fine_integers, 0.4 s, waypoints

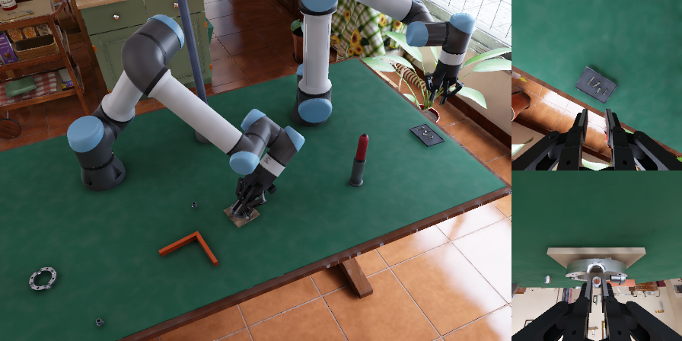R 430 -30 802, 18 -76 -62, 97 23 0, 12. L 362 766 938, 0 0 -100, -86 -50 0, 26. Camera 1264 -281 1825, -66 25 -71, 38 92 -4
43011,-2981,80157,14476,18379,-7018,1178,36240,76645,93820,-27205,15634,1,2591

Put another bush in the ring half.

43072,-3060,79997,14478,18386,-7017,702,36239,76647,93822,-27205,15632,0,2591
